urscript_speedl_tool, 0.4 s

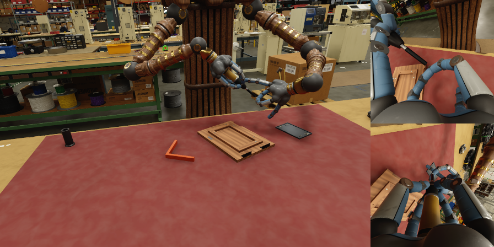R 263 347 1143, 73 68 -7, 41 -52 -75, 24, tips 0 -23 178, 22 -3 177, 2 21 178, -21 4 178. L 361 440 1136, -63 47 62, 53 -33 78, 0, tips 0 7 162, 127 0 171, 0 -7 162, -128 0 171. Base. Camera 589, -2 44 90, 100 5 0

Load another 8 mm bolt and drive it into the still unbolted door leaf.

speedl(in_tool([0.000, -0.001, 0.000, 0.00, 0.00, 0.00]), a=5) # right
rq_move(243) # right
set_thumb([0.000, 0.000, -0.003]) # right
set_index([0.000, 0.000, 0.000]) # right
set_middle([0.000, 0.000, 0.000]) # right
set_ring([0.000, 0.000, 0.000]) # right
speedl(in_tool([0.022, -0.003, 0.003, -0.02, 0.00, 0.00]), a=5) # left
rq_move(255) # left
set_thumb([0.000, 0.001, 0.002]) # left
set_index([0.005, 0.001, -0.002]) # left
set_middle([0.000, 0.000, 0.000]) # left
set_ring([-0.004, 0.000, -0.002]) # left
set_base([0.000, 0.000, 0.000])
